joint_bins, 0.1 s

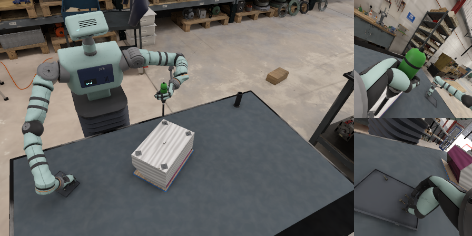R joints 58 38 -47 40 135 -117 -64, 502 -284 15, -18 -12 -98, -38 92 -4, 1, tips 14 29 90, 15 49 91, 5 36 62. L joints -5 76 19 125 143 -44 48, 393 246 365, -8 -98 -20, -100 7 7, 0, tips 13 -35 102, 17 -40 104, 4 -37 101. Torso joints 248. Base. Camera 1314 -112 1151, -64 34 -69, 42 90 5

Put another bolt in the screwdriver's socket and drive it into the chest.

128 126 129 123 129 127 124 2 128 128 128 128 128 128 128 128 128 128 128 128 128 128 128 128 0 128 128 128 128 128 128 128 128 128 128 128 128 128
